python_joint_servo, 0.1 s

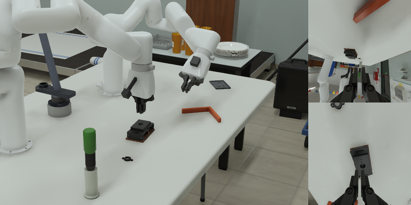R joints 149 -23 -106 125 -26 52 154, 415 -27 130, -2 2 -100, -100 9 2, 5. L joints 92 -68 -95 131 -22 53 106, 480 244 138, -8 -77 -63, 99 0 -13, 8. Camera 1199 -1410 786, -43 82 -37, 88 47 2
right.servo_j([2.609, -0.399, -1.851, 2.179, -0.456, 0.899, 2.689])
right.gripper.move(0.005)
left.servo_j([1.605, -1.180, -1.660, 2.285, -0.378, 0.919, 1.852])
left.gripper.move(0.008)

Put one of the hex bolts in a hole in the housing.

right.servo_j([2.598, -0.399, -1.871, 2.234, -0.479, 0.865, 2.694])
right.gripper.move(0.000)
left.servo_j([1.561, -1.081, -1.670, 2.222, -0.389, 1.020, 1.890])
left.gripper.move(0.009)
